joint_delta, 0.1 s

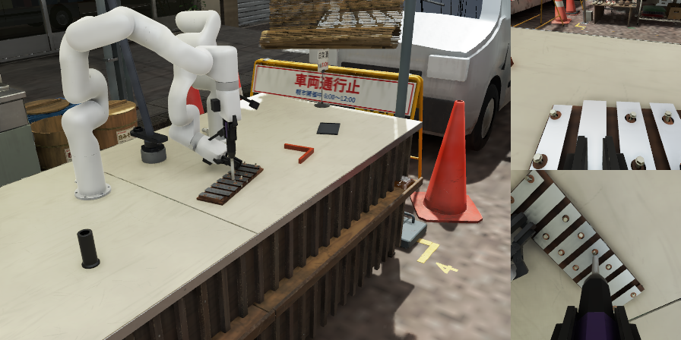R joints 21 6 19 113 -3 61 -21, 445 -15 211, 1 0 -100, 88 -47 1, 28. L joints 76 21 -6 148 -90 65 168, 359 91 41, 90 24 -37, 26 -97 0, 13. Camera 1492 -1143 757, -58 70 -41, 78 63 -3

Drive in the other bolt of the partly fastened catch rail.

R503509501492496499505472 L496507499500491487507500
